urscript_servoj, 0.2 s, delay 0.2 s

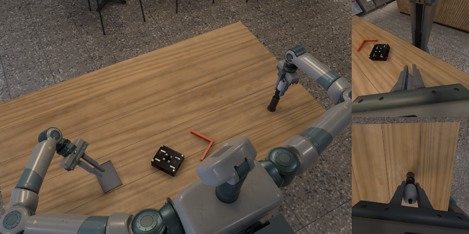R joints 85 82 -90 85 90 -85 -77, 504 -672 160, 0 0 -100, -99 16 0, 35. L joints 72 62 -77 96 -57 97 -99, 465 319 183, -49 -47 -73, -71 71 2, 15. Torso joints 703. Base. Camera -162 278 1403, 50 -26 -83, -45 -90 1
servoj([1.4824, 1.4270, -1.5655, 1.4870, 1.5683, -1.4839, -1.3473]) # right
rq_move(186) # right
servoj([1.2543, 1.0777, -1.3513, 1.6796, -0.9906, 1.6868, -1.7350]) # left
rq_move(225) # left
set_torso([0.703])
set_base([0.000, 0.000, 0.0000])

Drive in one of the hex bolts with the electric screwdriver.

servoj([1.5982, 1.4245, -1.4592, 1.4949, 1.5676, -1.7062, -1.3370]) # right
rq_move(206) # right
servoj([1.2526, 1.0782, -1.3516, 1.6792, -0.9916, 1.6855, -1.7371]) # left
set_torso([0.704])
set_base([0.000, 0.000, -0.0003])
